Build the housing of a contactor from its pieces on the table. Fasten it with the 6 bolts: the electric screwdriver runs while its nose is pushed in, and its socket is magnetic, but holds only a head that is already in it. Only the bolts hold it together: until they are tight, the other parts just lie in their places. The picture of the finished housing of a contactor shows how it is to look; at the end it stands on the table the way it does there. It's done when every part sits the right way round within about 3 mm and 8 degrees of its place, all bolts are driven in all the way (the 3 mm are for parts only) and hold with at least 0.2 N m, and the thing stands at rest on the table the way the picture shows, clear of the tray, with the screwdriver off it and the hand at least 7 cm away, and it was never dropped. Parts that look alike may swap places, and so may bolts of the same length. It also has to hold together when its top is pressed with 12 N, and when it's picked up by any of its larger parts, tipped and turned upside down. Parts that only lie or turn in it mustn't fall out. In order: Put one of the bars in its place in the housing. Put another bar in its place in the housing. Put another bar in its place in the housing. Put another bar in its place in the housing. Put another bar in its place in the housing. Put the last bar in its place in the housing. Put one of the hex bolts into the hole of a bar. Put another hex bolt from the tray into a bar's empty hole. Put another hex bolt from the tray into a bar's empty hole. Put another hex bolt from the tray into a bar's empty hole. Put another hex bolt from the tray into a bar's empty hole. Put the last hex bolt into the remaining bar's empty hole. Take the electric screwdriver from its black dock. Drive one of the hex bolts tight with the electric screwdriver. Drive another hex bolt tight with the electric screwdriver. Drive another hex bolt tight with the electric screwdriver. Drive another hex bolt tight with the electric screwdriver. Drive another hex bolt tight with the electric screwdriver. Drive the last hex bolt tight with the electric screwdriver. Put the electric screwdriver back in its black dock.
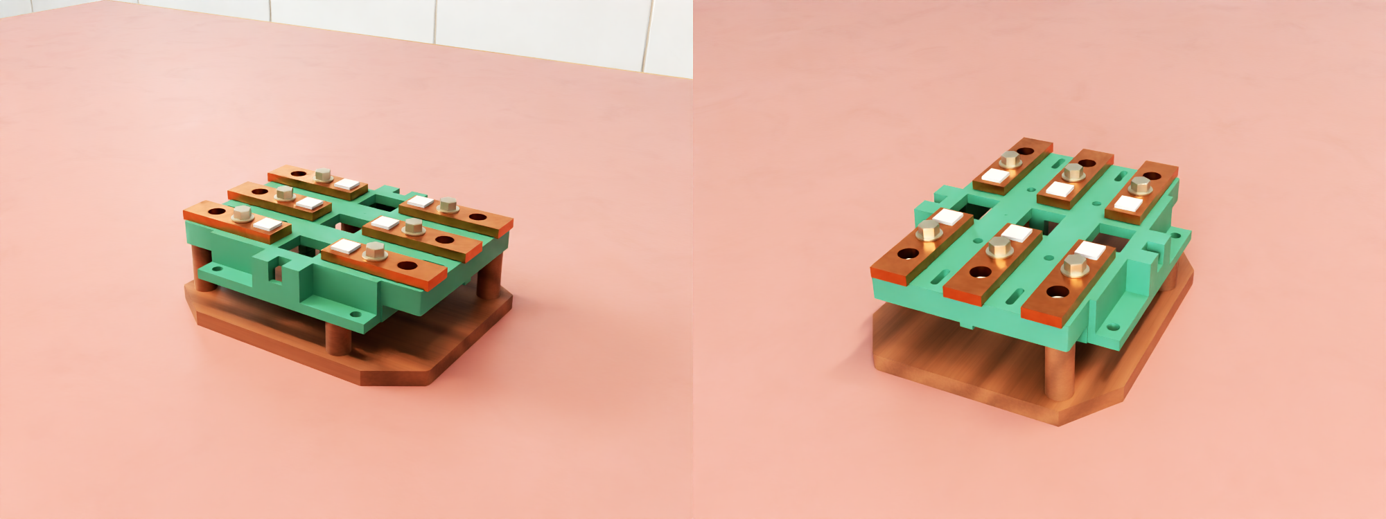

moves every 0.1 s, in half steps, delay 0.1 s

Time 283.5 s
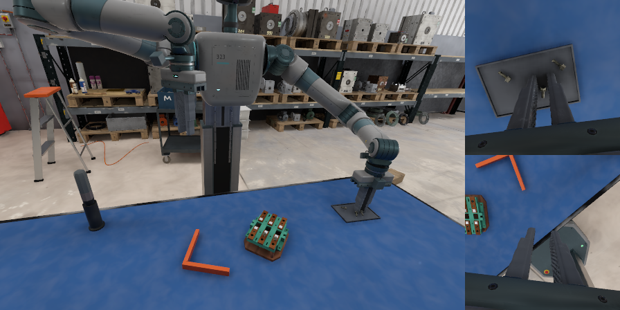C526 R470557400501600500418501557024e386480406 L634638412500600500599500510016e647563496

hold
hold
hold
hold
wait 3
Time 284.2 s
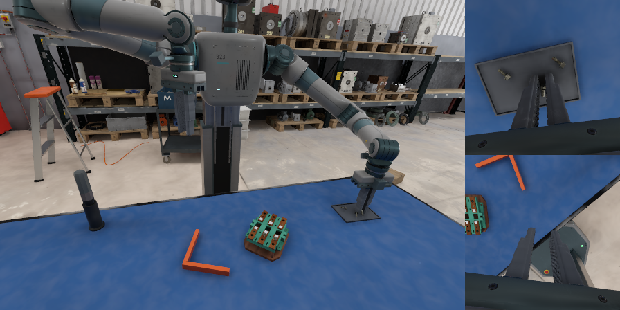C526 R470557400501600500418501557024e386480406 L634638412500600500599500510010e647563496

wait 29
L498496501
L498490501
L494476501498496500500
L490458498495486503500
L472444489488470505500
L451436480481452512500
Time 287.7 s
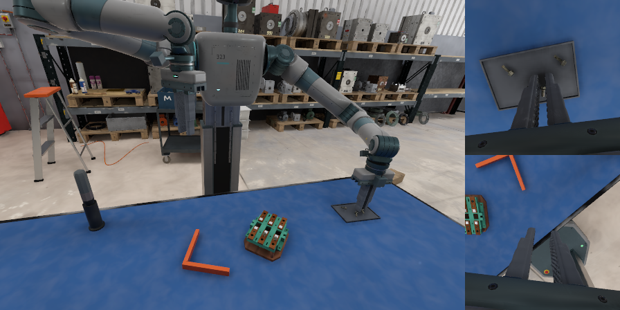C526 R470557400501600500418501557024e386480406 L633634411500600498599501514010e647562496

L427434472473438516500
L408438465470426521500e483534519
L395446460471420528500
L387454458470418532500
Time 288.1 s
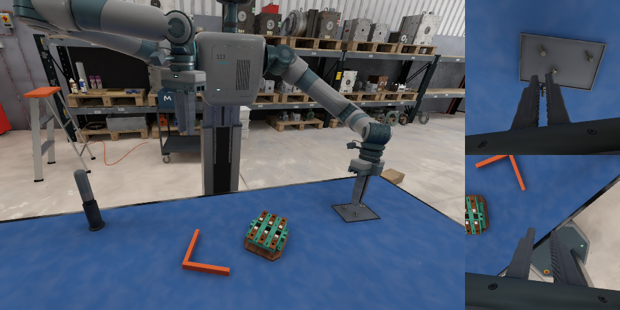C526 R470557400501600500418501557024e386480406 L621624406494598483588513546010e648563500

L383460455471420536500
L381464455472420540500e440576508
L381466455472422547500
L379468454474424549500e410594505
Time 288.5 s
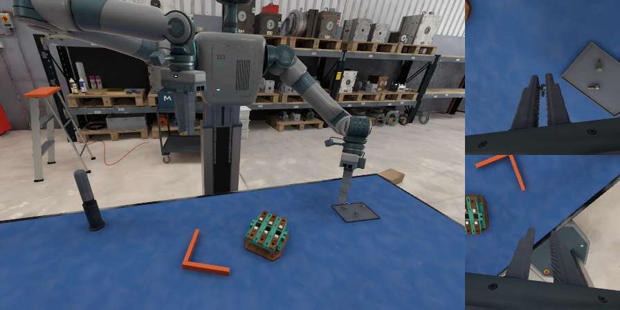C526 R470557400501600500418501557024e386480406 L602618399487592463554537575010e641573501

L379470454475426553500
L379474454476428556500
L381476455477430560500
L381478455478434563500e354598509
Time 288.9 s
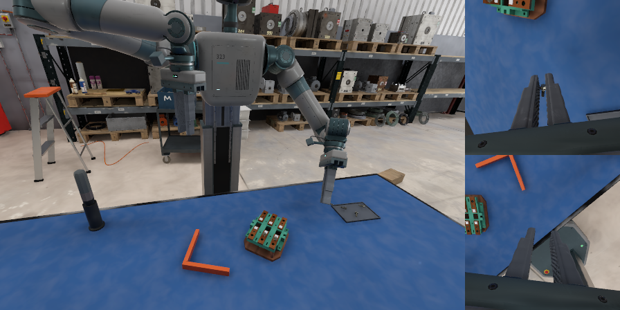C526 R470557400501600500418501557024e386480406 L583613391480581445506557582010e626588502

L381478455479438567500
L381480456481440569500
L380482458482444572500
L380486458484446574500e298564525
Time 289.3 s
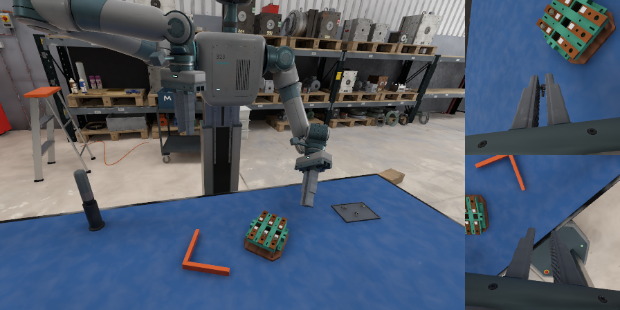C526 R470557400501600500418501557024e386480406 L564610383475566429457558569010e602604504

L380490458485450579500
L380492458484454581500
L382498459484458583500
L386504462486462583500
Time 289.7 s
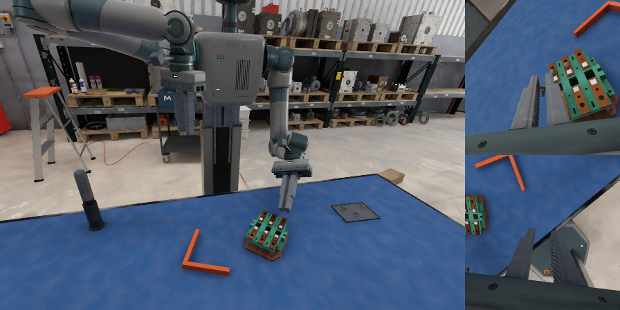C526 R470557400501600500418501557024e386480406 L544608375471547417420535548010e570613508

L396516464486468581500e357494531
L409528469488474575500e415494527
L431538479491482562500e466498522
L455544489493488546500
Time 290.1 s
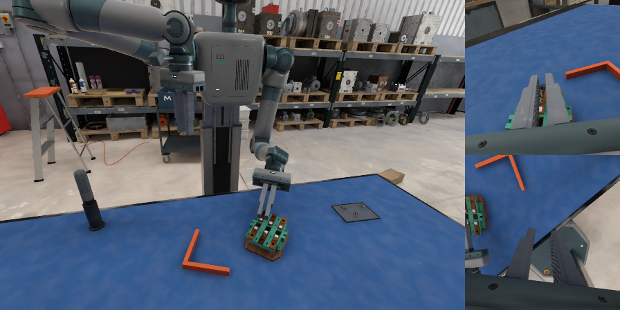C526 R469557400501600500418501557024e386480406 L528611369470528409405498531010e545613514

L476538496495494528500
L490530500
L497518503499498506500
hold
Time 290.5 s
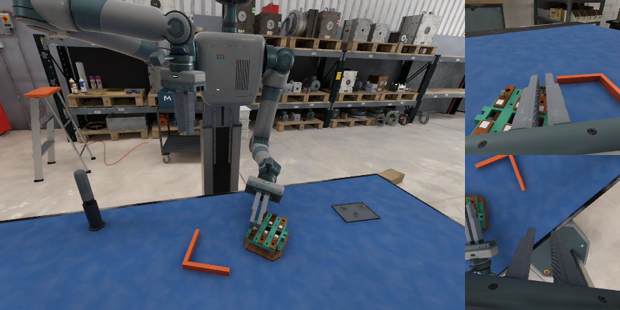C526 R470557400501600500418501557024e386480406 L523617368470520407405483527010e544613516

hold
hold
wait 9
L504498501500500502500
L506502501502500507500
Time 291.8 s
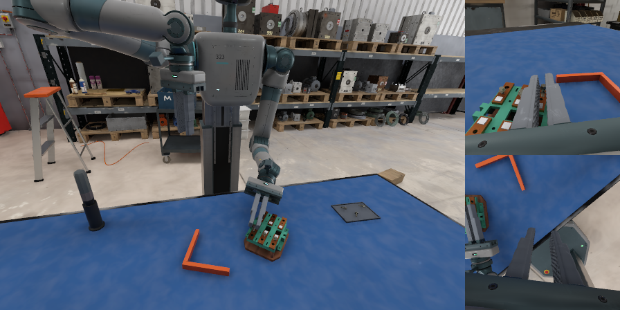C526 R470557400501600500418501557024e386480406 L523618368470520407405483527010e544613517

L508504502504500509500
L505508503
L503508503
L502508500
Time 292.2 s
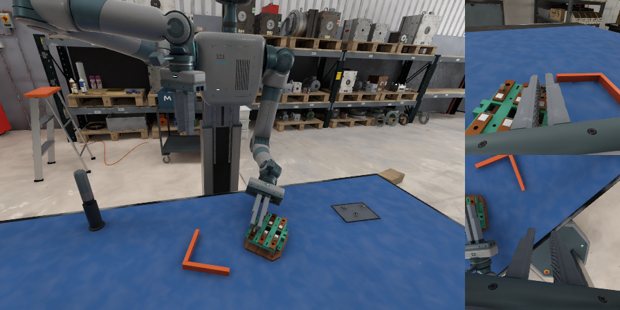C526 R470557400501600500418501557024e386480406 L524619368469521407406479527010e545613516

L502508500
L503508503
L503510503
L501504504
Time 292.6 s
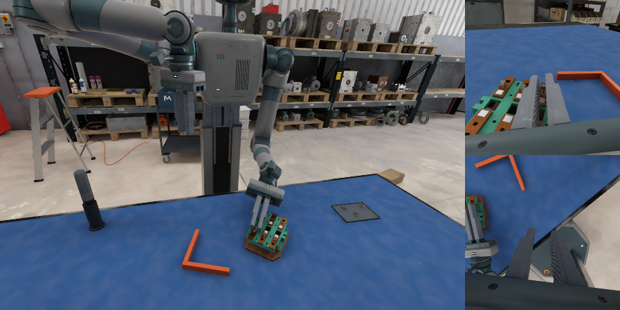C526 R470557400501600500418501557024e386480406 L524620368469521407406478527010e546613516

L499502506
L497504503
L498504501
L502504500
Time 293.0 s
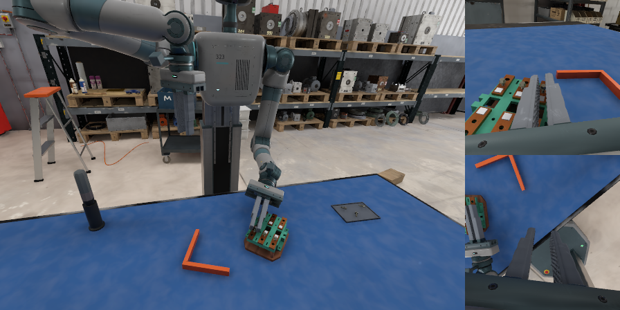C526 R470557400501600500418501557024e386480406 L524621369469521407406479527010e546613517

L504504499
L504506501
L503508503
hold
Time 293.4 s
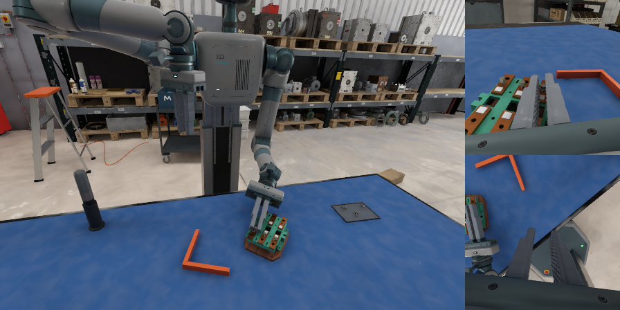C526 R470557400501600500418501557024e386480406 L524622368469520407406478527010e547613517

L501510502
hold
hold
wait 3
Le464496497
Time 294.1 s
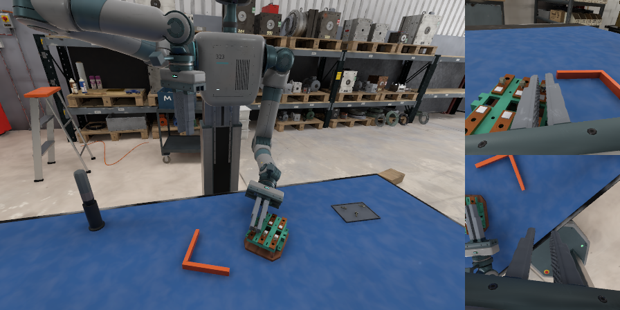C526 R470557400501600500418501557024e386480406 L524622368469519407406478527010e548613517

hold
hold
hold
hold
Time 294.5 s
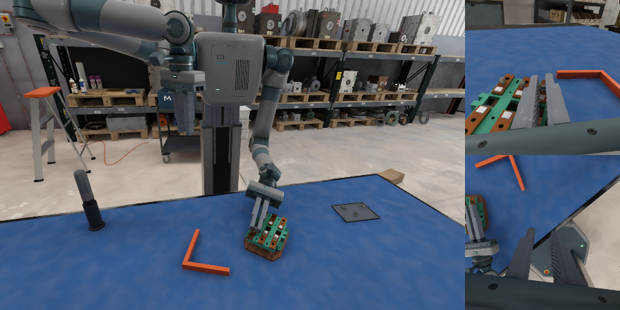C526 R469557400501600500418501557024e386480406 L524622368469519407406478527010e544613517

hold
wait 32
L503506503
L503502503
L503500503
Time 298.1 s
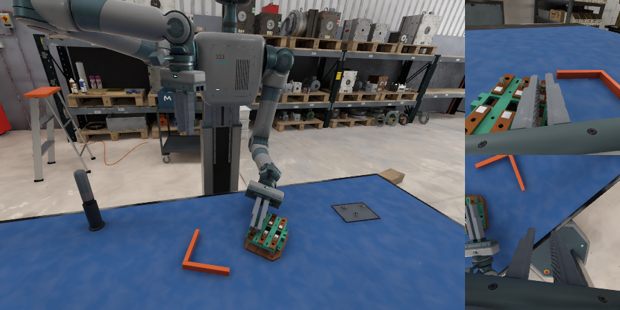C526 R470557400501600500418501557024e386480406 L524622368469519407406478527010e543613517

L503500503502500499514
L503500505500500498510
hold
hold
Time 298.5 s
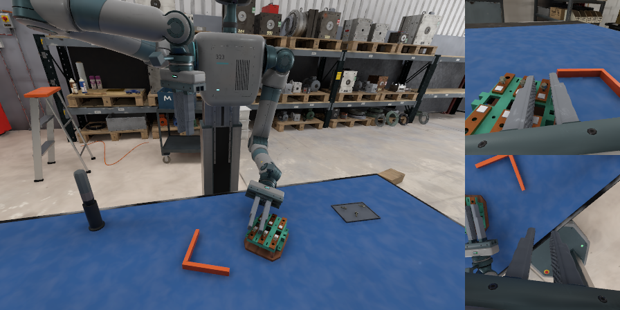C526 R470557400501600500418501557024e386480406 L524622369469521407406479527020e543613517

hold
L500494500
L500488500
L504474501502500500500e502500492
